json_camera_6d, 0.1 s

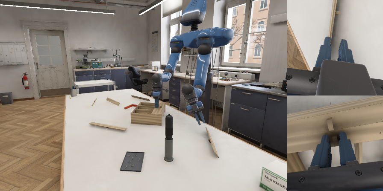R 107 83 1368, 3 97 23, -21 23 -95, 20. L 358 165 1041, 33 92 -22, -87 39 30, 18. Base. Camera 501, -2 -97 -23
{"right": {"position": [0.107, 0.083, 1.368], "rotation": [0.977, 0.021, -0.214, -0.213, 0.233, -0.949], "gripper": 0.020}, "left": {"position": [0.358, 0.165, 1.041], "rotation": [-0.361, -0.090, -0.928, -0.872, 0.386, 0.302], "gripper": 0.018}, "base": [0.000, 0.000, 0.000]}

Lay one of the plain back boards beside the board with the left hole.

{"right": {"position": [0.105, 0.062, 1.362], "rotation": [0.977, 0.022, -0.214, -0.213, 0.232, -0.949], "gripper": 0.020}, "left": {"position": [0.358, 0.165, 1.041], "rotation": [-0.361, -0.090, -0.928, -0.872, 0.386, 0.302], "gripper": 0.018}, "base": [0.000, 0.000, 0.000]}
